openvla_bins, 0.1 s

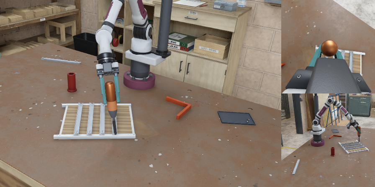R -107 25 1099, 13 98 -13, -99 12 -11, 37. Camera 690, 6 -89 -46

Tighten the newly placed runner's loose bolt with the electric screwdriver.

125 127 130 123 130 123 0
